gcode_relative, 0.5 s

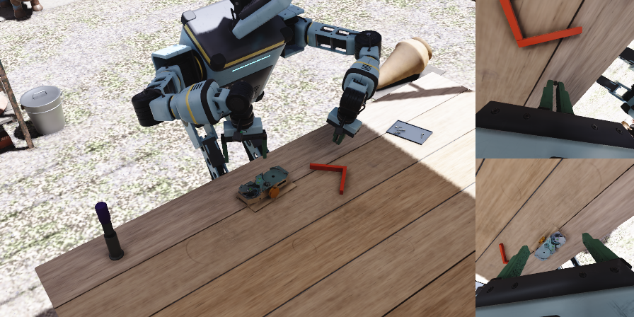R 556 -302 268, 0 0 -100, -51 -86 0, 104. L 500 132 86, -30 0 -95, -91 -29 28, 8. Base. Camera 1666 -995 1288, -67 40 -62, 57 82 -8

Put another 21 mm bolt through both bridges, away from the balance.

T2 G91 G1 X-24.5 Y-113.6 Z11.5 A-14.0 B-7.1 C-4.2 S0.2
